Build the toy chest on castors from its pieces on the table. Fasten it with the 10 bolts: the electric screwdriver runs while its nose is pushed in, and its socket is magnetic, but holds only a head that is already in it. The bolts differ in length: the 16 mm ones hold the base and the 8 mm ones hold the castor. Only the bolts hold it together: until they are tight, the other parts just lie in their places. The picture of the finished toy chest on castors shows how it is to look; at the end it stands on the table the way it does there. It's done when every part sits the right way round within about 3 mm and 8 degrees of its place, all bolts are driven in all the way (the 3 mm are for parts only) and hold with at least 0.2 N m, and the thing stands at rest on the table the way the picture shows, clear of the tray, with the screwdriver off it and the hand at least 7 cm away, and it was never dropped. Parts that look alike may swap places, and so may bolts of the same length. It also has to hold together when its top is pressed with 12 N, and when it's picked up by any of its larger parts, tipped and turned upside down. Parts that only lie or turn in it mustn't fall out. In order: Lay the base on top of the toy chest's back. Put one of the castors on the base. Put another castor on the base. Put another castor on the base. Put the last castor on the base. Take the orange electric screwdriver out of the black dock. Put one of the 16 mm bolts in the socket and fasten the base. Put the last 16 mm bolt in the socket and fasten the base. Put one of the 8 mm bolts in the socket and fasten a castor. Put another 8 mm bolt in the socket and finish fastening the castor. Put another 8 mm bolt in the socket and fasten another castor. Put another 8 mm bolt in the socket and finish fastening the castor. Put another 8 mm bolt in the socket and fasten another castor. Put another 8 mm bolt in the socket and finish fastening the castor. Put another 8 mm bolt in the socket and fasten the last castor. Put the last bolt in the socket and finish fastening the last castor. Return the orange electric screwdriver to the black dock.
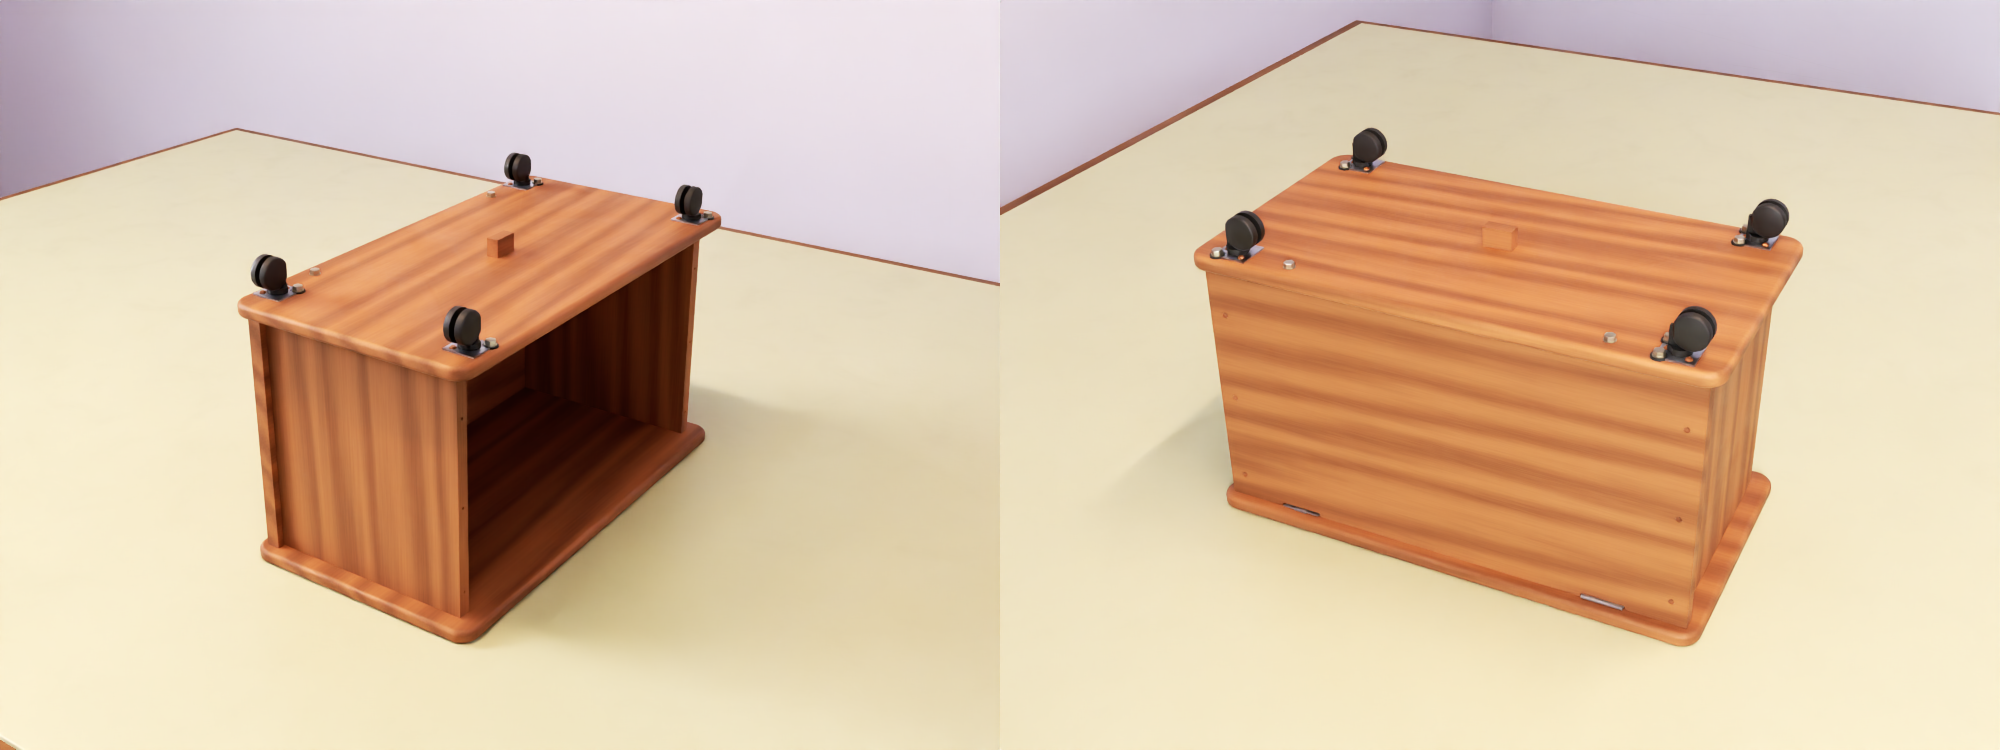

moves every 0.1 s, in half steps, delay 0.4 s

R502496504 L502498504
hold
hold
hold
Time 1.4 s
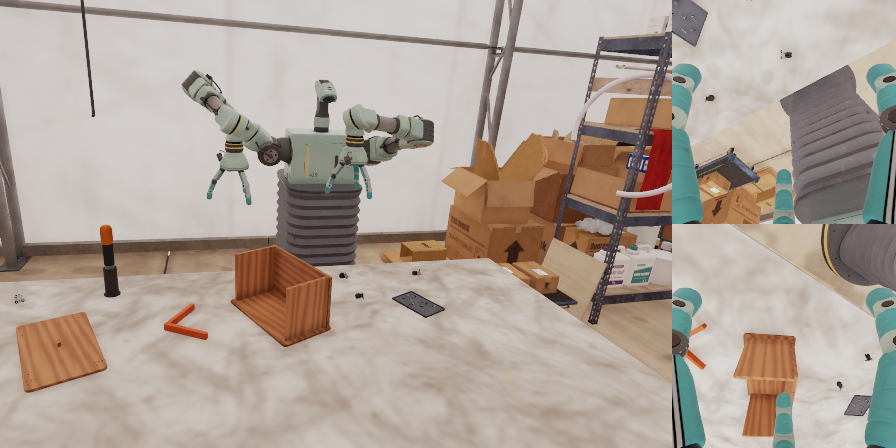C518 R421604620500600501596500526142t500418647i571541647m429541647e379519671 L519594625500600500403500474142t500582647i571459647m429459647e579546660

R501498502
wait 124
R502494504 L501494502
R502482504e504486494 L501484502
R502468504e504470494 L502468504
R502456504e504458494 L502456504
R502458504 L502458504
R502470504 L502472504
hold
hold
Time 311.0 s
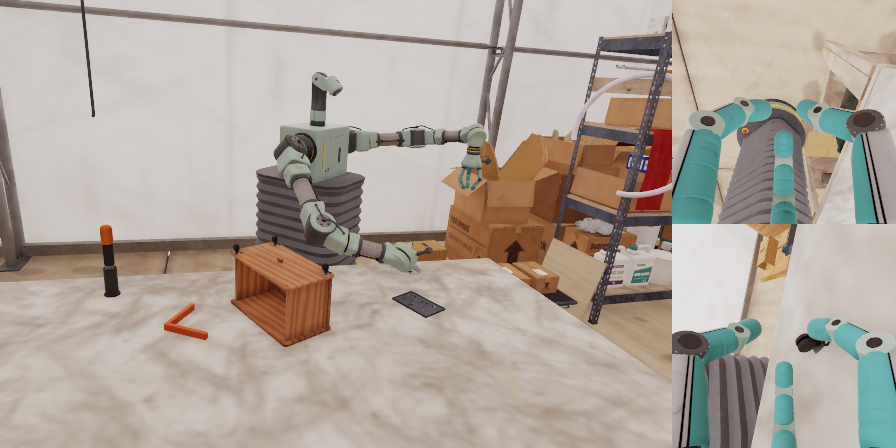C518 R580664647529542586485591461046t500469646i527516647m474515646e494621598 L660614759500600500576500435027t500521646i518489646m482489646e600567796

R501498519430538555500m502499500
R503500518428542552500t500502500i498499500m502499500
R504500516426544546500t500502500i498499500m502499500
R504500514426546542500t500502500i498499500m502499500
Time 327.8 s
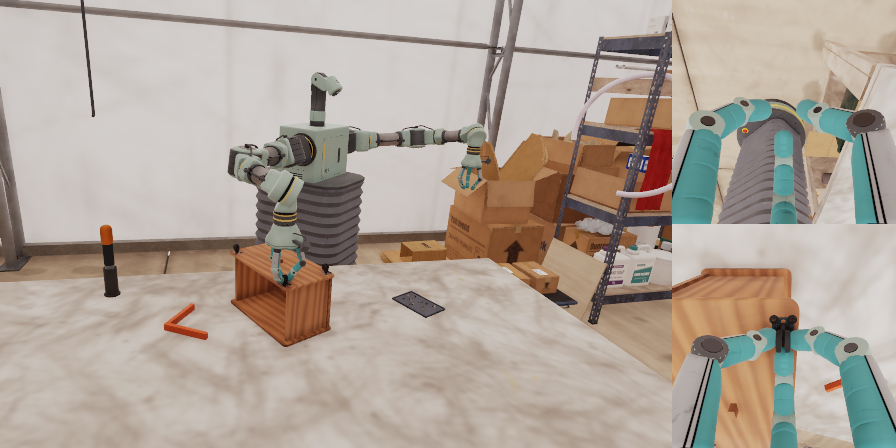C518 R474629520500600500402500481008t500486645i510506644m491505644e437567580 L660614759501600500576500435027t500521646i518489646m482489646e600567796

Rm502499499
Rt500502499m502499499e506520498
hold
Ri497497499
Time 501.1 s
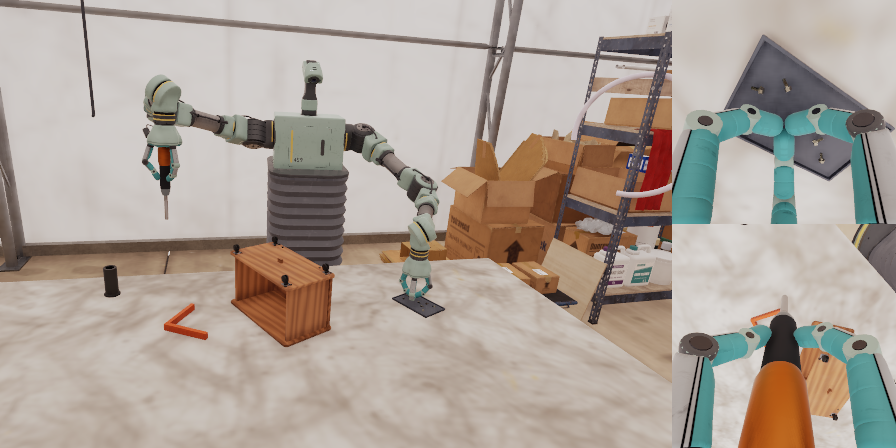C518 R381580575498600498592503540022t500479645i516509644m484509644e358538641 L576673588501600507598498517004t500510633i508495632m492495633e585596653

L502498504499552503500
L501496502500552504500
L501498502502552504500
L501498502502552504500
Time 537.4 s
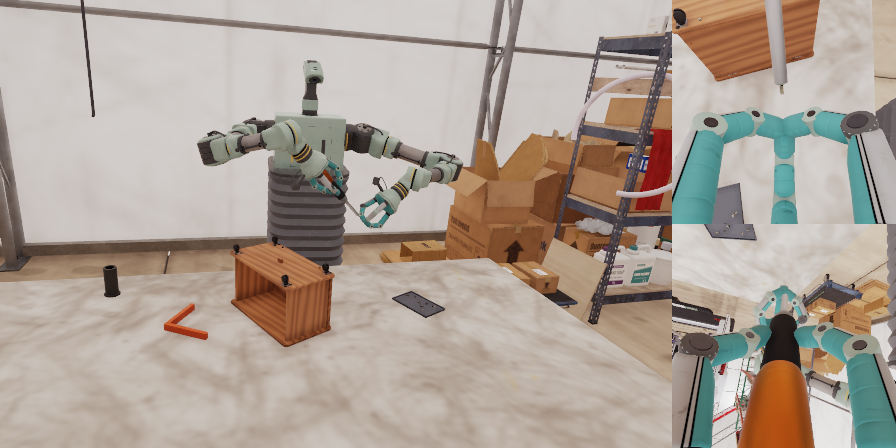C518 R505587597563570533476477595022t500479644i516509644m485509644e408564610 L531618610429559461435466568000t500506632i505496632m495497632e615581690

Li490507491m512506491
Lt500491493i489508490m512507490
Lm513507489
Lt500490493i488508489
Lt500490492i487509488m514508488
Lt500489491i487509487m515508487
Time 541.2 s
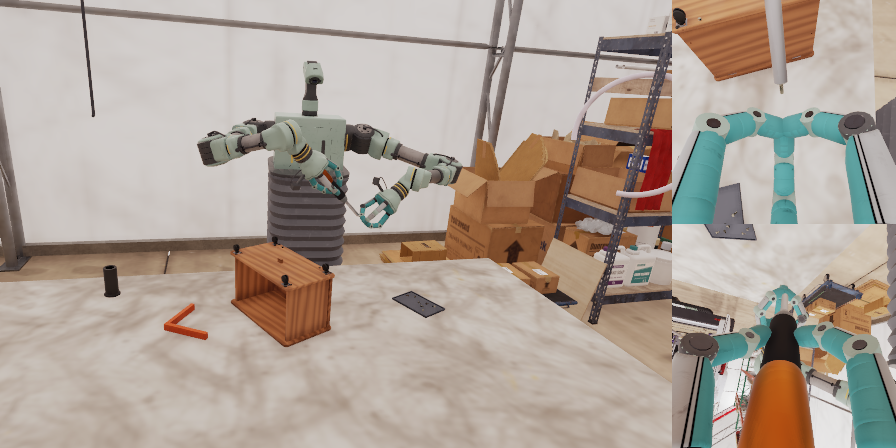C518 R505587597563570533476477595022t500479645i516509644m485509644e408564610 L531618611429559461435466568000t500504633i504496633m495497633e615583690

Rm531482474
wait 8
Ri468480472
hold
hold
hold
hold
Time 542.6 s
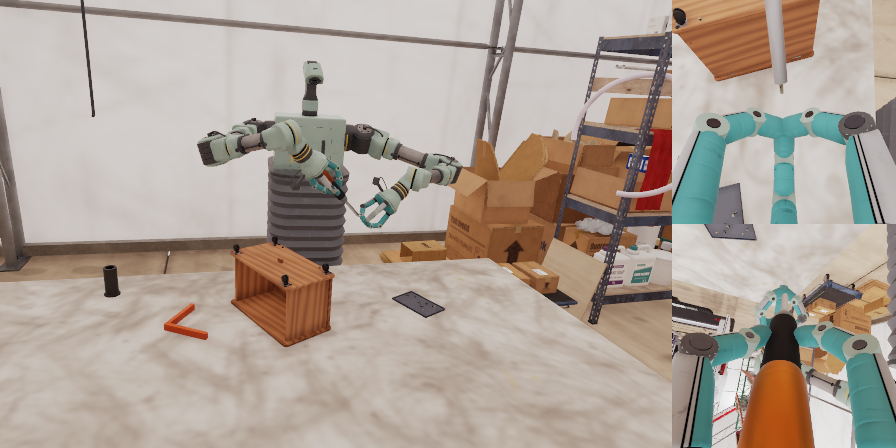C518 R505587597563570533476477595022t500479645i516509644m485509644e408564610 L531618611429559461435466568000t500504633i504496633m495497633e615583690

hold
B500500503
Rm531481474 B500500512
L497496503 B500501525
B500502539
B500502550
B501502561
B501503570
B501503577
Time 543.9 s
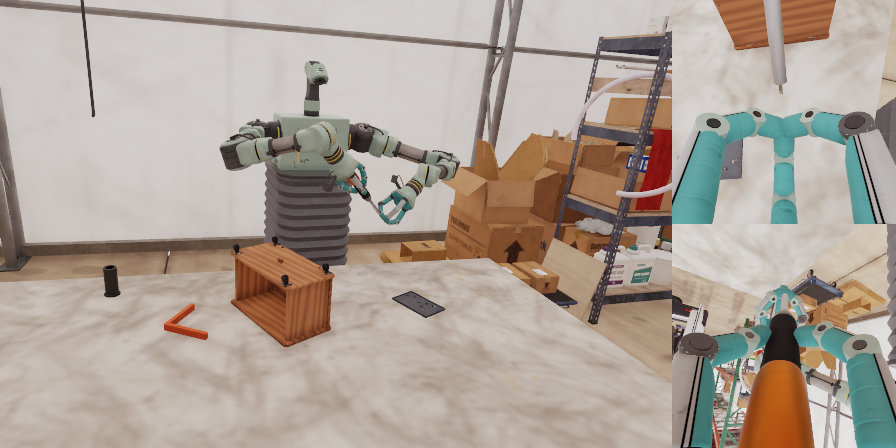C518 R529587605556570544459477588022t500479645i516509644m485509644e431564599 L552618623438559448423466554000t500504633i504496633m495497633e619583717

B501503578
B500503572
B500503564
B500502554
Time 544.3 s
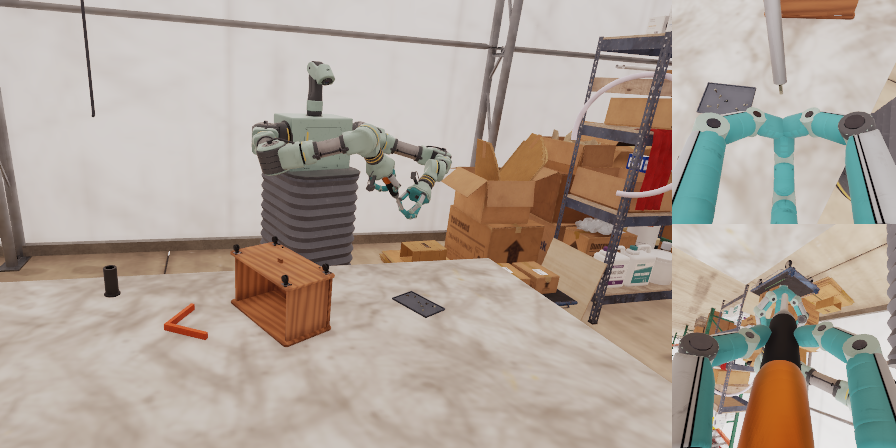C518 R555587620544570556440477576022t500479645i516509644m485509644e461564592 L573618643451559435413466535000t500504633i504496633m495497633e617583750

B500501543
B500501530
B501501517
hold
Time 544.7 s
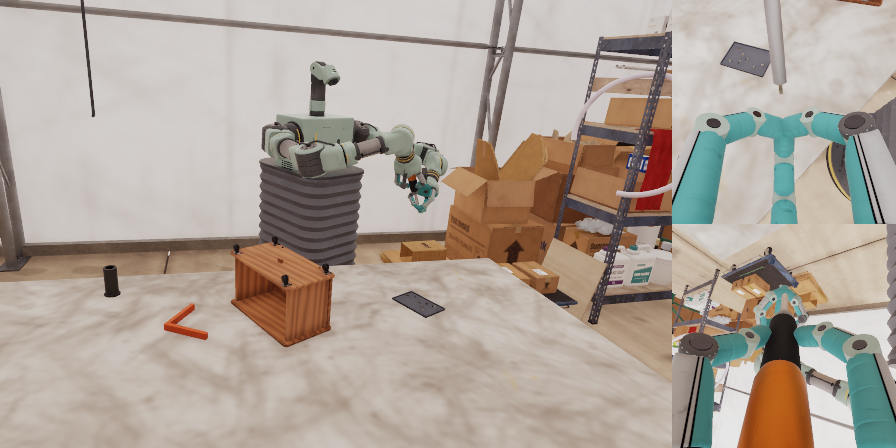C518 R575587638532570564425477563022t500479645i516509644m485509644e488564592 L587618665465559427407466517000t500504633i504496633m495497633e609583778

Ri467480472
hold
hold
hold
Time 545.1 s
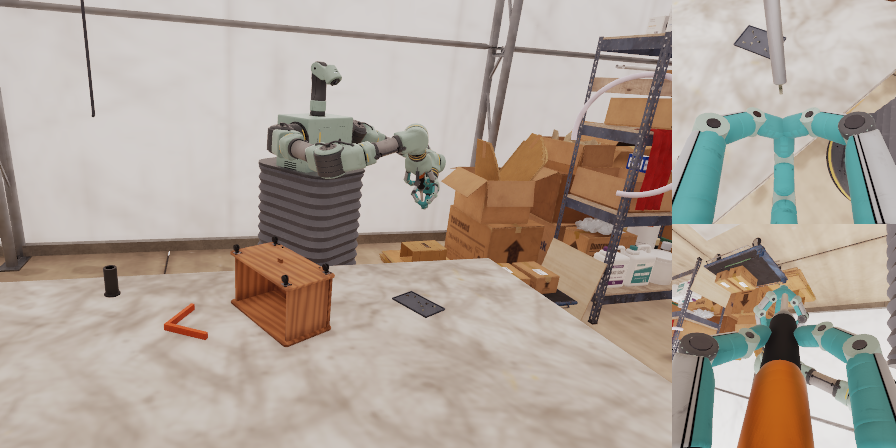C518 R582587648526570566420478556022t500479645i516509644m485509644e500564594 L592618676472559424406466508000t500504633i504496633m495497633e603583790

hold
hold
hold
hold
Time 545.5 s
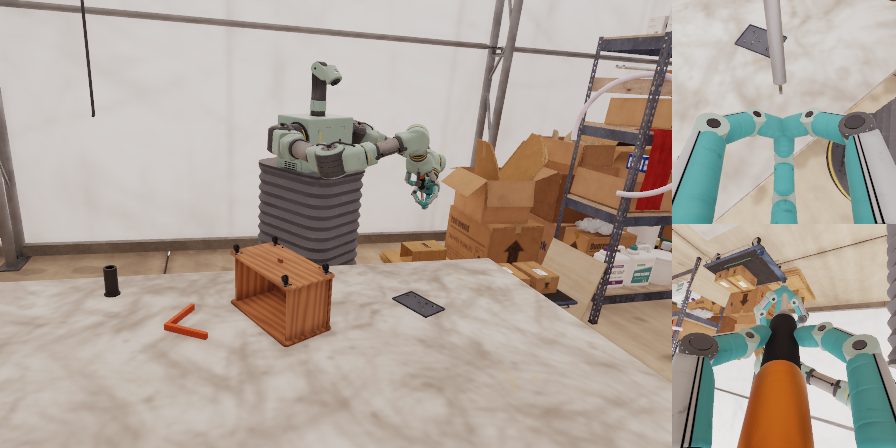C518 R582587648526570566420477555022t500479645i516509644m485509644e500564594 L592618675473559424406466508000t500504633i504496633m495497633e603583790

hold
hold
hold
hold
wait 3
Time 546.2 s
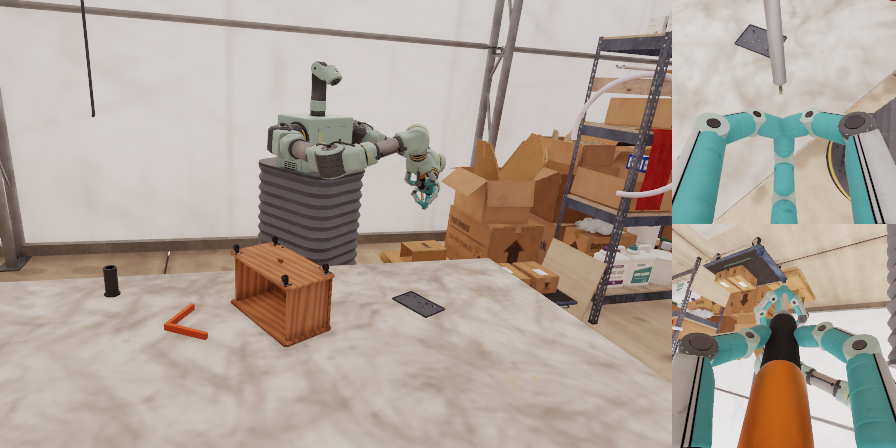C518 R582587648526570566420477555022t500479645i516509644m485509644e500564594 L592618675472559424406466508000t500504633i504496633m495497633e603583790

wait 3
R494494496
R489490489
R480484472496500502500
R467480451493500503500
R449480426486500504500
R435482406483500505500
R420488392479500507500
R413490385477498507500i468480472
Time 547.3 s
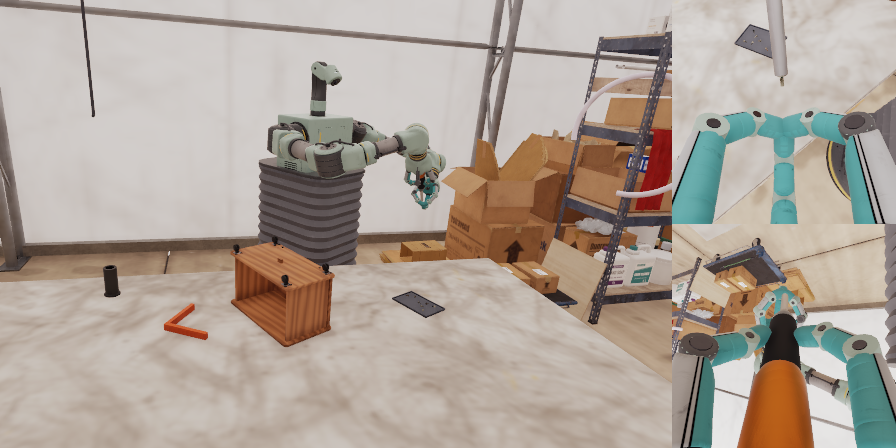C518 R581586646526571566420477556022t500479645i516509644m485509644e500564593 L593618675473559424406466508000t500504633i504496633m495497633e603583790

R408494384477498507500
R407496387475498508500
R407498387475498508500
R406498390476498510500
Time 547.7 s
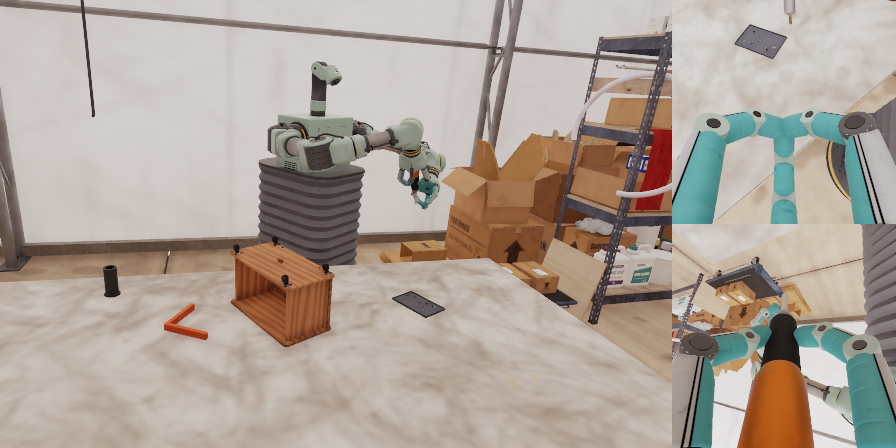C518 R572584632524577559421480558022t500479645i516509644m485509644e492558589 L592618675472559424406466508000t500504633i504496633m495497633e603583790

R407496385476500510500
R406494383476500510500
R408492383475500508500
R408492384473498509500
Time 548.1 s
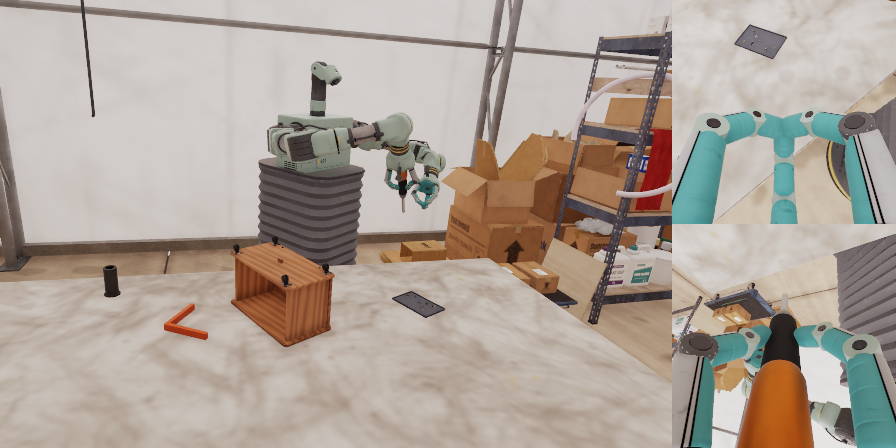C518 R559584614521584550421485559022t500479645i516509644m485509644e480553585 L592618675473559424406466508000t500504633i504496633m495497633e603583790

R408492384473498509500
R408494384474498511500
R406496383476498510500
R406498383476500510500
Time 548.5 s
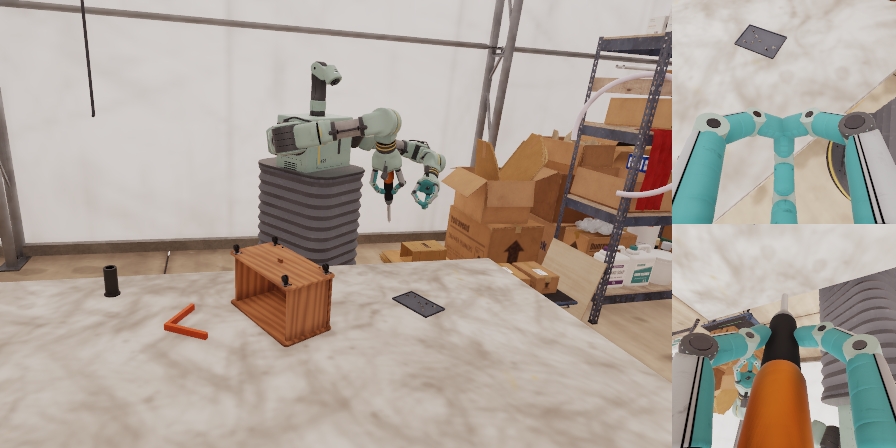C518 R546585596517591539421488560022t500479645i516509644m485509644e469547583 L592618675473559424406466508000t500504633i504496633m495497633e603583790

R404496384476498510500
R407496385476500510500
R408496384474498511500
R411498385473498509500
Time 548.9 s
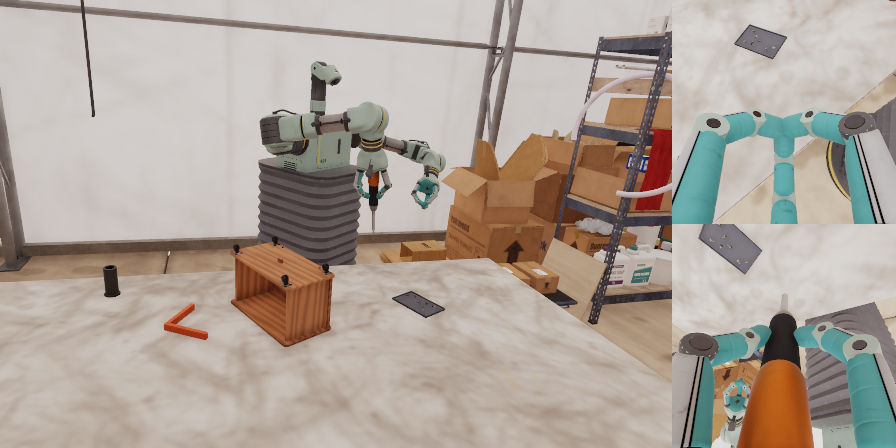C518 R532584578512596527421493561022t500479645i516509644m485508644e460543583 L592618675473559424406466508000t500504633i504496633m495497633e603583790

R416504392475498508500
R421510405477500507500
R436518425483500507500
R453524444487500505500
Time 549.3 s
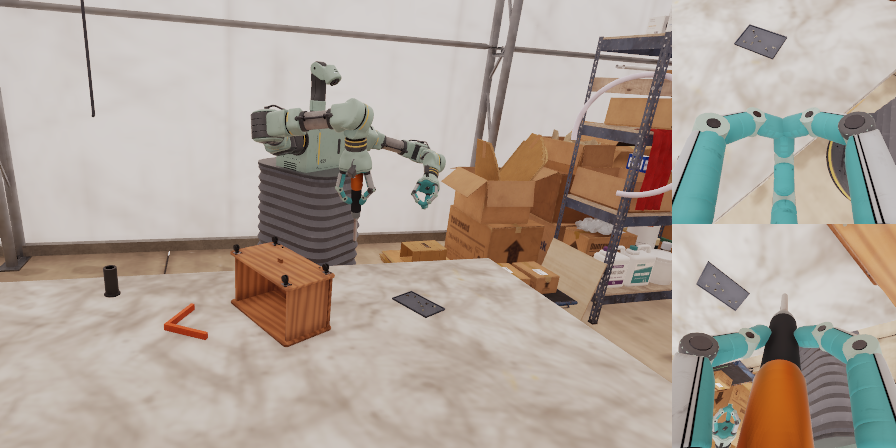C518 R518585560507599515421497561022t500479645i516509644m485508644e453540583 L592618675473559424406466508000t500504633i504496633m495497633e603583790

R472526464
R486524482
R493516494
R498508501
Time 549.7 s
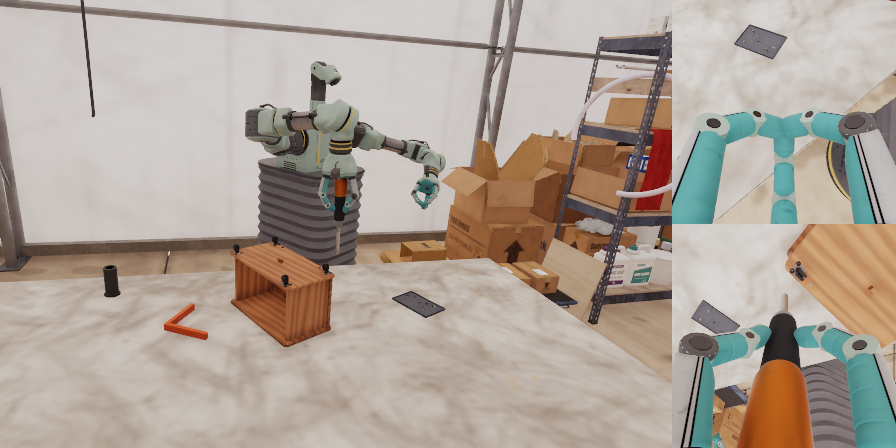C518 R507587545504600504421500561021t500479645i516509644m485508644e449539583 L592618675473559424406466508000t500504633i504496633m495497633e603583790

Ri468479472
hold
hold
hold
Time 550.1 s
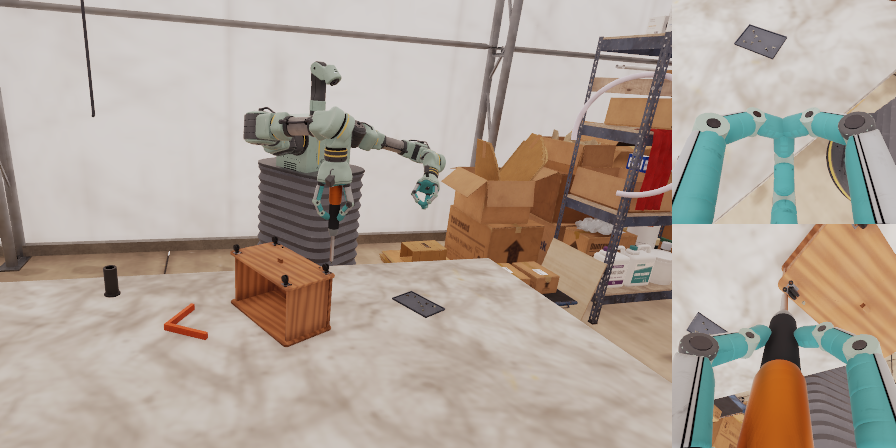C518 R505591541503600502421501561021t500479645i516509644m485508644e448541583 L592618675473559424406466508000t500504633i504496633m495497633e603583790

hold
hold
Rm531482475
hold
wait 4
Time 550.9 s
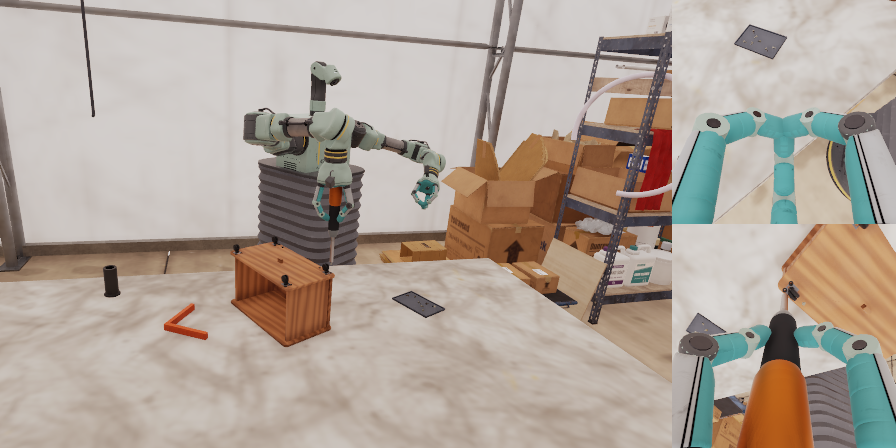C518 R505592541503600502421501561021t500479645i516509644m485509644e448542583 L592618675473559424406466508000t500504633i504496633m495497633e603583790

hold
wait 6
R499498503i468481473m532482473
R500504504
R500512504
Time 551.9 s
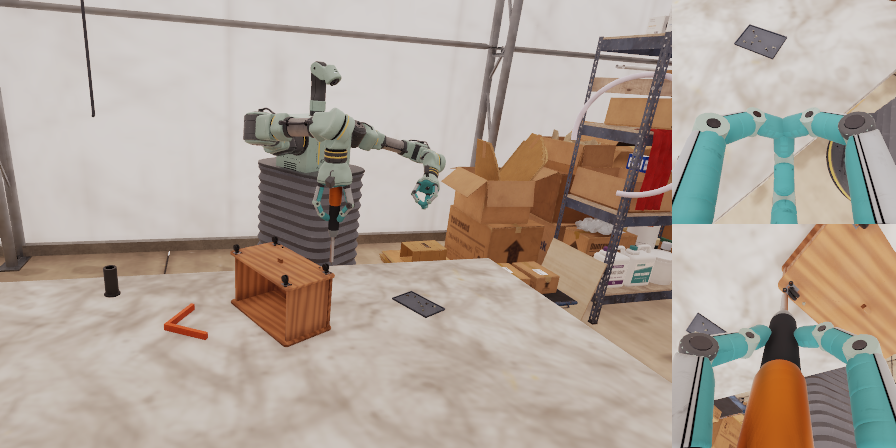C518 R505592541503600502421501561021t500479645i516509644m485509644e448542583 L592618675473559424406466508000t500504633i504496633m495497633e603583790

R500518504
R499520503
R499518503
R499514503
R499508503
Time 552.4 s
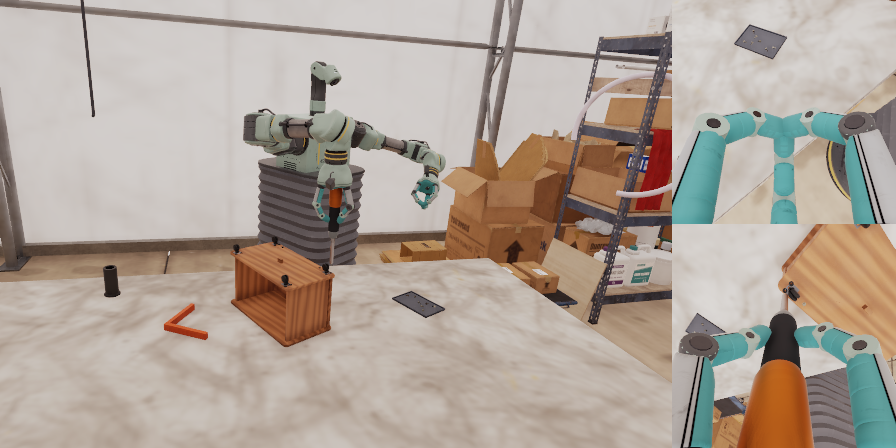C518 R505593541503600502421501561021t500479644i516509644m485509644e447542583 L592618675473559424406466508000t500504633i504496633m495497633e603583790

R499504503
hold
R500500504
R500500504
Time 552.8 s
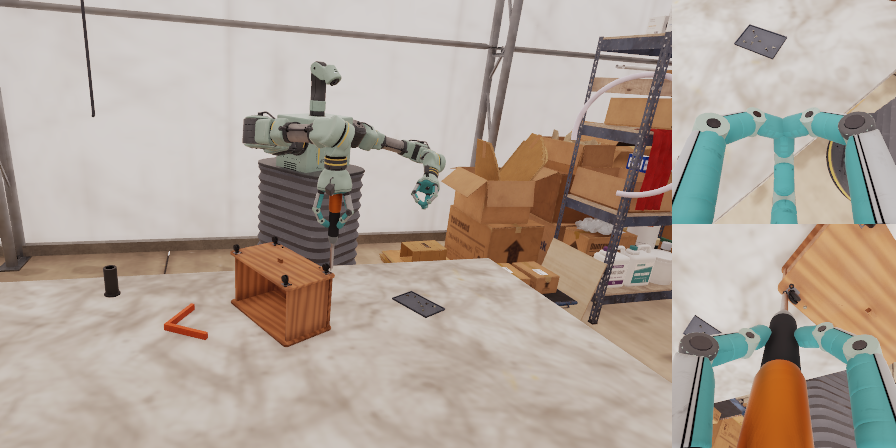C518 R505597541503600502421501561021t500479644i516509644m485509644e447544582 L592618675473559424406466508000t500504633i504496633m495497633e603583790

R500500504
R499500503
hold
hold
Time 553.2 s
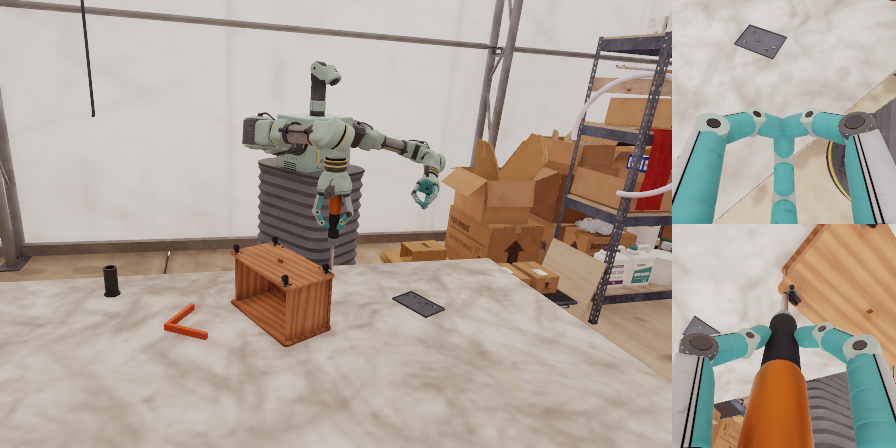C518 R505598541503600502421501561021t500479644i516509644m485509644e447545582 L592618675473559424406466508000t500504633i504496633m495497633e603583790

hold
hold
hold
hold
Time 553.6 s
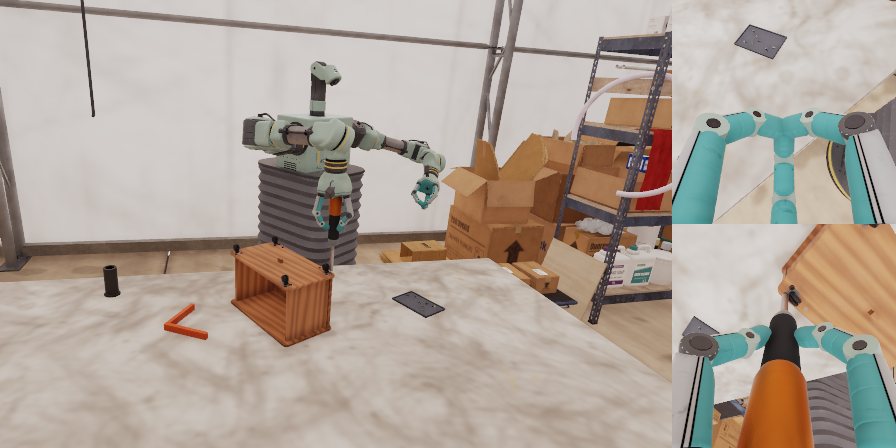C518 R505598541503600502421501561021t500479644i516509644m485509644e447545582 L592618675473559424406466508000t500504633i504496633m495497633e603583790

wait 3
R498496505
R500498504
R500502504
R499508503
R496512502t500525486i471483478m528484478
R496518502501500502500t500519490i477486484m522487484
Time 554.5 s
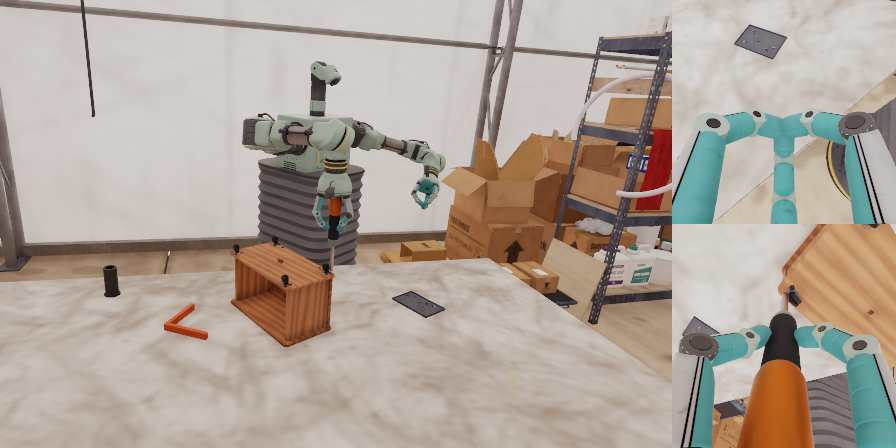C518 R505598541503600502421501561021t500479644i516509644m485509644e447545582 L592618675473559424406466508000t500504633i504496633m495497633e603583790

R496526500t500512495i486491492m514492492
R495530498t500503499i496498499m504498499
R493532499502500504500t500499500i501500500m500501500
R492538497t500498500i502501500m498501500
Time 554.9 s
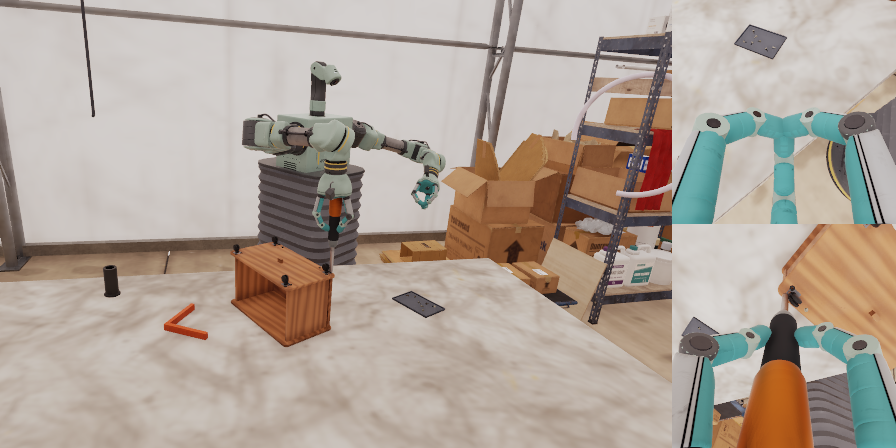C518 R505599541503600502421501561022t500479644i516510644m485509644e447546582 L592618675473559424406466508000t500504633i504496633m495497633e603583790

R491542495t500497500i502501500m498501500
R491544493501500502500t500494500i506503500m493504500
R489546494t500494500i507504501m492504501
R489548494501500502500t500496501i506503502m493504502
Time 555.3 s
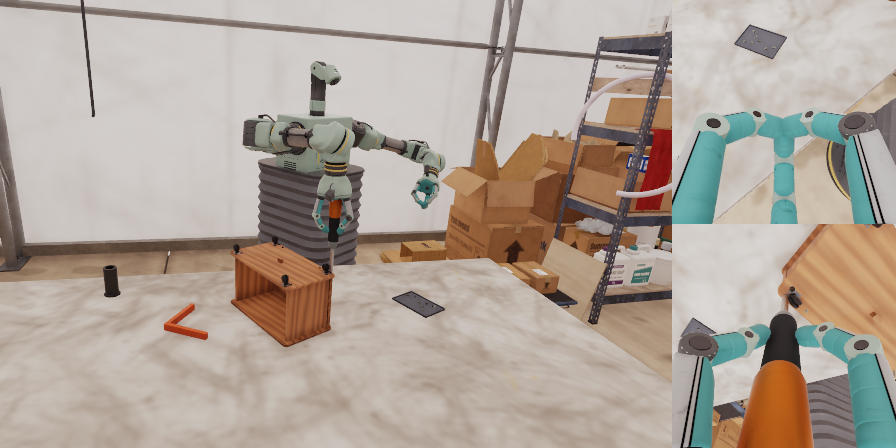C518 R505600541503600501421501561024t500478645i517510644m484509644e447547582 L592618676473559424406466508000t500504633i504496633m495497633e603583790

R489548494t500499502m497502502
Rt500508498i489493496m511494496
Rt500520491i474485486m526485486
R490548496t500530484i463479474m537479474
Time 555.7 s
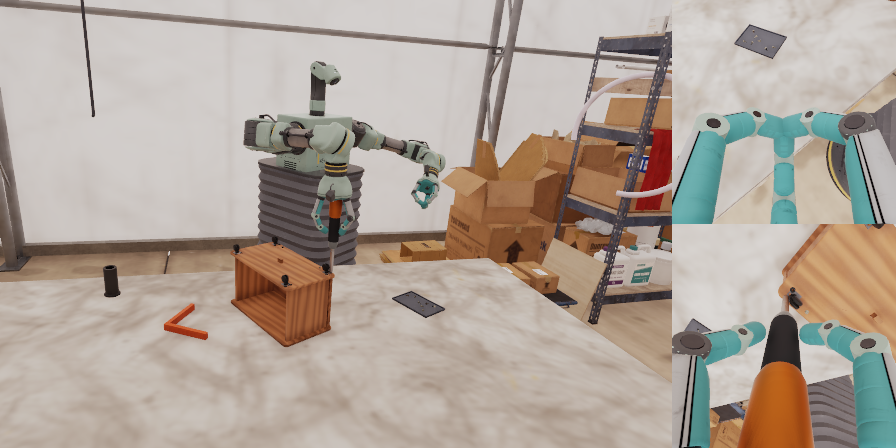C518 R506601541503600501421502561036t500472645i522513645m478513644e448547582 L592618676473559424406466508000t500504633i504496633m495497633e604584790

R490548496t500522489i472484481m528484481
Rt500515493i480488488m521488488
Rt500515493i479488488
Rt500524487i470482477m530482477
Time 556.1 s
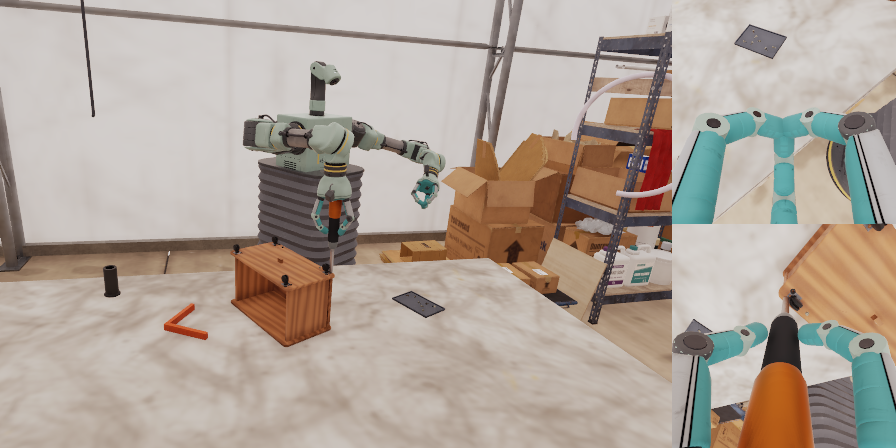C518 R505601540503600500420503561025t500478644i517510643m483510643e448547582 L592618676473559424406466508000t500504633i504496633m495497633e604584790

Rt500525485i468482475m532482475
hold
Rm532482475
hold
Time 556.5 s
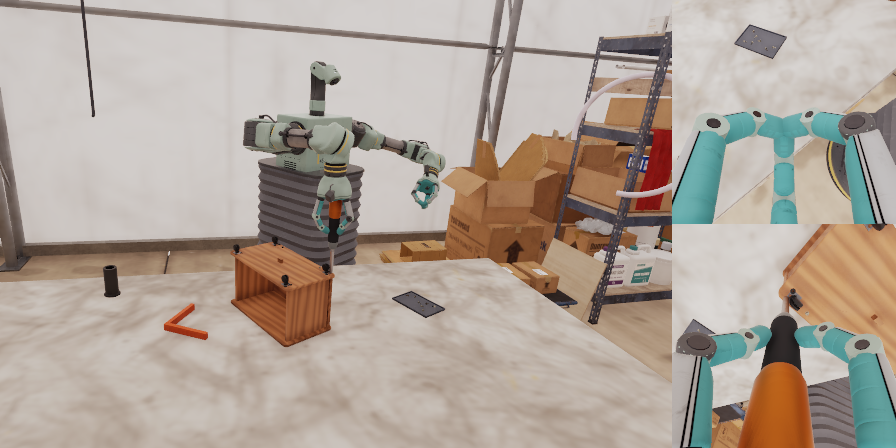C518 R505601540503600500420502561023t500479643i516510643m484510643e448547582 L592618676473559424406466508000t500504633i504496633m495497633e604584790

R488546498
hold
R488546496
hold
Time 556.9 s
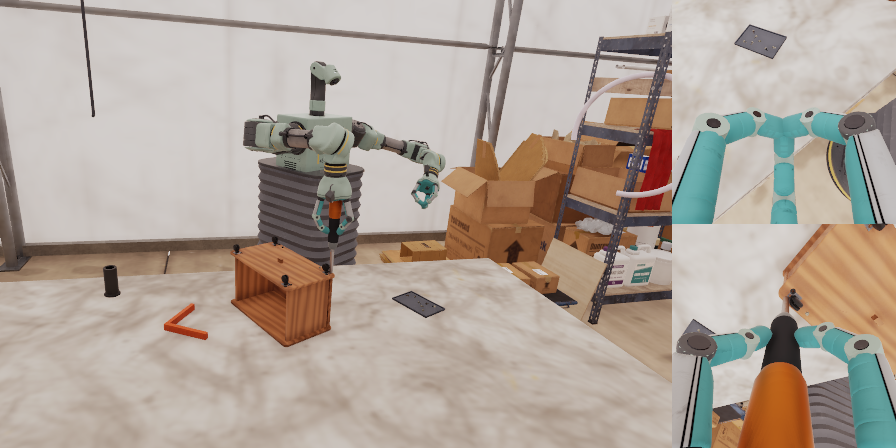C518 R505601540503600500420502561022t500480643i516510643m484509643e448547582 L592618676473559424406466508000t500504633i504496633m495497633e604584789

R490546496
hold
R490548496
hold
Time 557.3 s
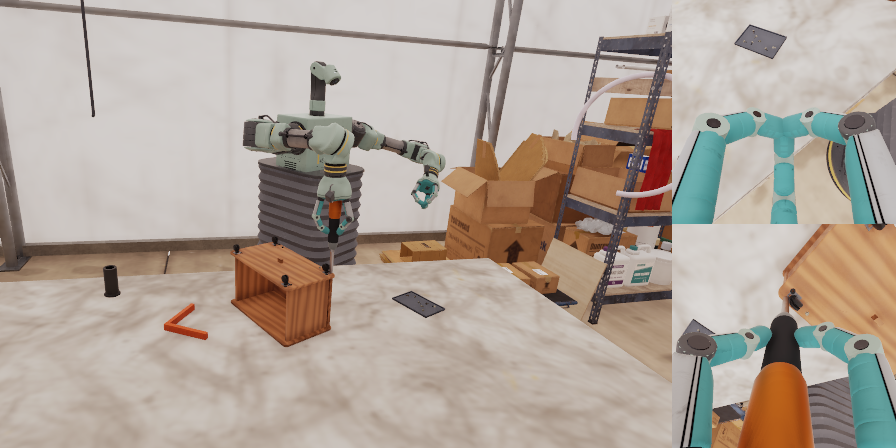C518 R505601541503600500420502561022t500480643i516510643m484509643e447547582 L592618676473559424406466508000t500504633i504496633m495497633e604584790

hold
Ri468482475
R490548496502502504500
hold
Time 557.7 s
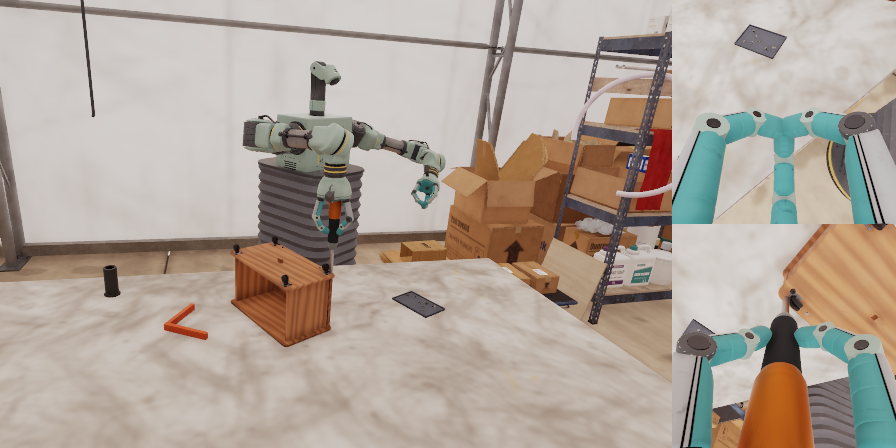C518 R505601540503600500420503561022t500480643i516510643m484509643e447548582 L592618676473559424406466508000t500504633i504496633m495497633e604584790

hold
hold
hold
hold
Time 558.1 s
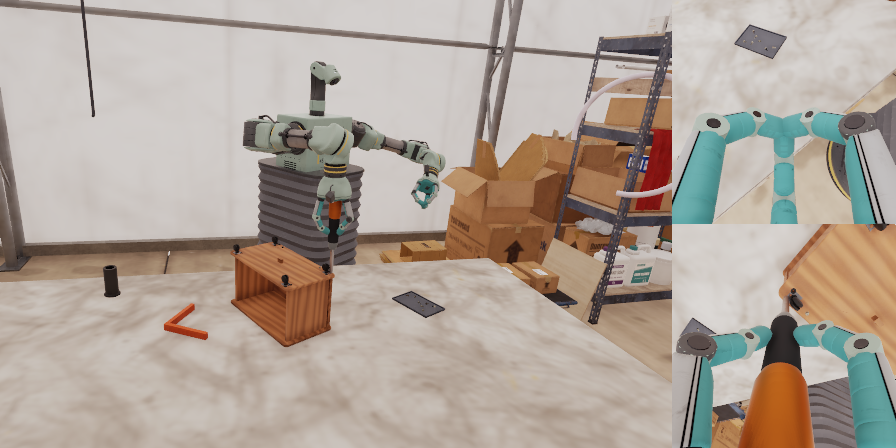C518 R505601541503600500420503560022t500480643i516509643m485510643e448548582 L592618676473559424406466508000t500504633i504496633m495497633e604584790

hold
hold
hold
hold
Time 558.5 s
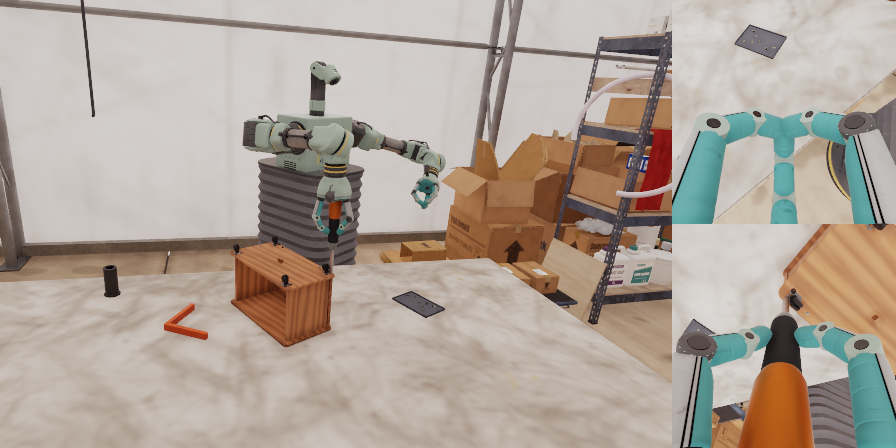C518 R505601541503600500420503560022t500480643i516509643m485510643e447548582 L592618676473559424406466508000t500504633i504496633m495497633e604584789

R490550496
hold
hold
hold
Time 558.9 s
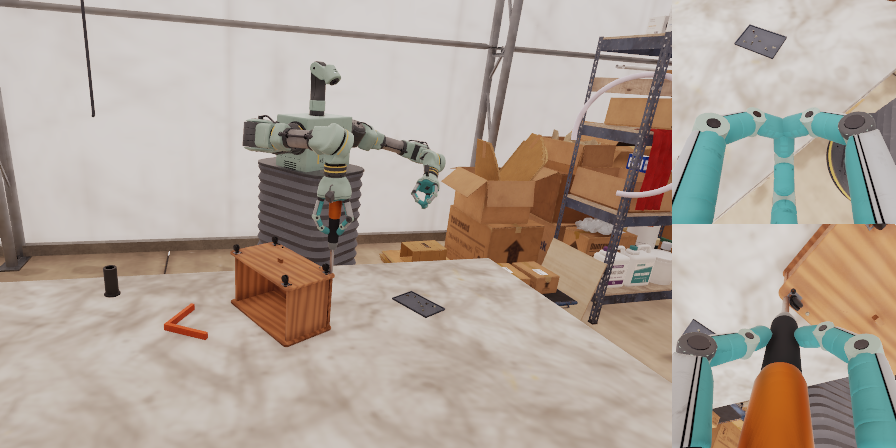C518 R505601541503600500420503561022t500480643i516509643m485510643e447548582 L592618676473559424406466508000t500504633i504496633m495497633e604584789

hold
hold
hold
hold
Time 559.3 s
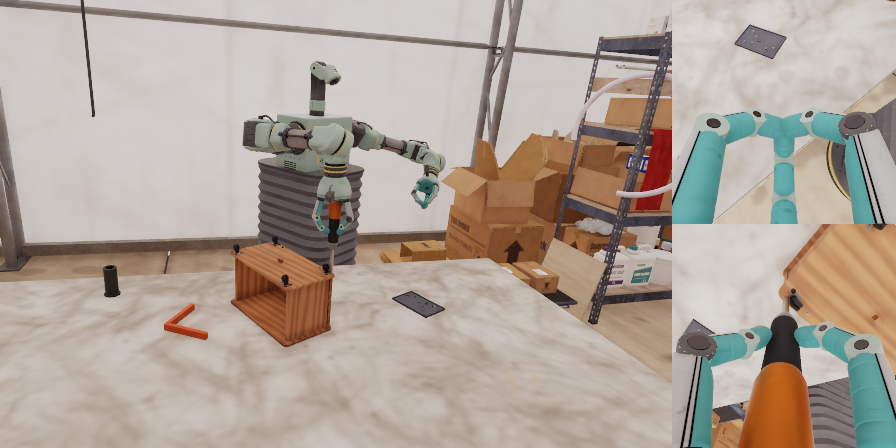C518 R505601541503600500420503561022t500480643i516509643m485510643e447548582 L592618676473559424406466508000t500504633i504496633m495497633e604584789

R490540496
R492522497501500502500
R493504499
R494488500499500498500
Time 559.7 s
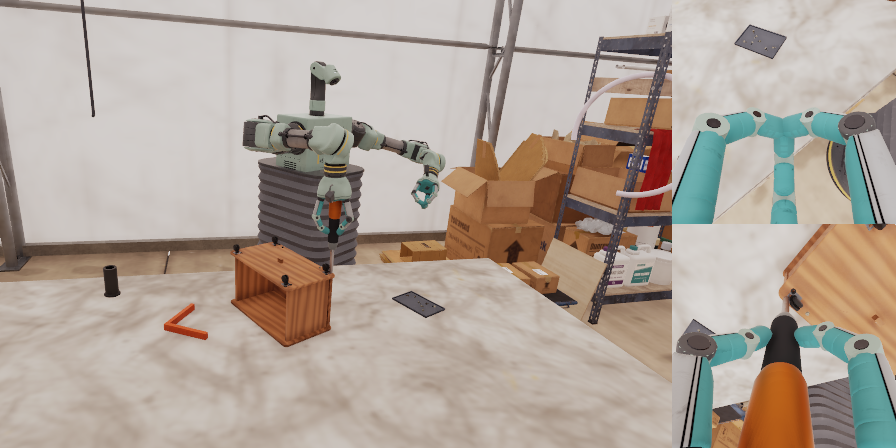C518 R505601541503600500420503561022t500480643i516509643m485510643e447548582 L592618676473559424406466508000t500504633i504496633m495497633e604584789

R495482504
R496484506
Rm532481474
R498486505
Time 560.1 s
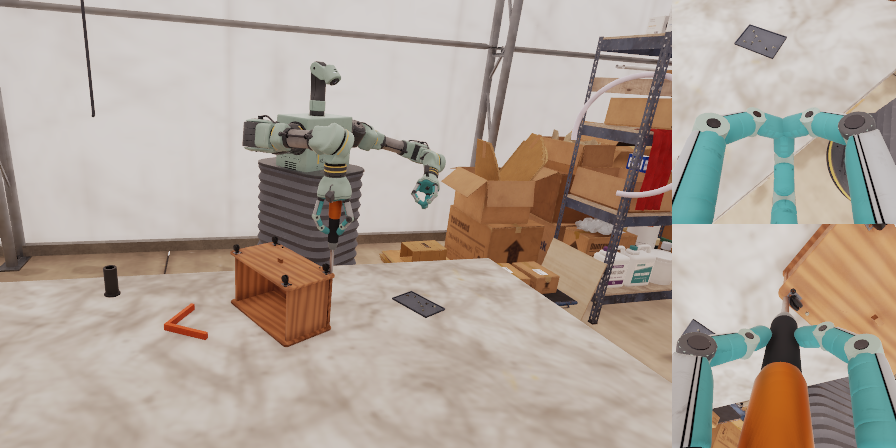C518 R505601540503600500420502560022t500480643i516509643m484510643e447547582 L592618676473559424406466508000t500504633i504496633m495497633e604584790

R499484503
R499480503
hold
R498488505i468482474
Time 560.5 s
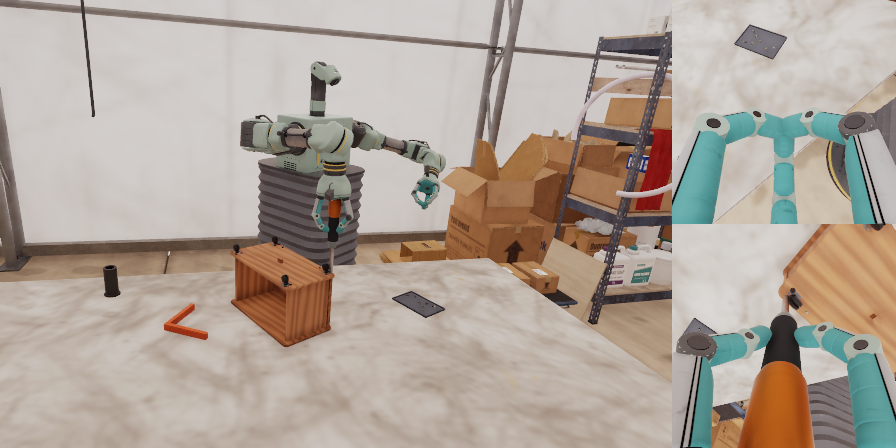C518 R505600541504600500420503560022t500479643i516509644m484510644e445547582 L592618675473559424406466508000t500504633i504496633m495497633e603583790

hold
hold
hold
hold
